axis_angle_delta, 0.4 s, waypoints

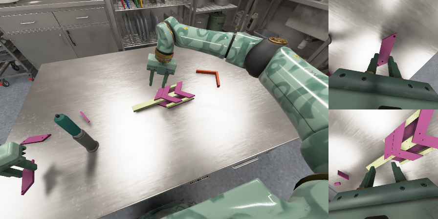R 616 -133 118, 1 23 -97, -30 -93 -23, 46. L 421 373 49, 0 -2 -100, -25 97 -2, 27. Base. Head -18 52. Camera 187 -24 494, 58 -19 -79, -32 -95 0

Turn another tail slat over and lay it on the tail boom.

right position: -5.2 2.5 7.9; rotation: 0.69 -0.32 0.65 37.5
left position: -1.0 -4.8 6.7; rotation: -0.39 0.37 0.84 20.6; gripper: 0.0
base: 0.0 0.1 0.0
head: 0.1 0.0
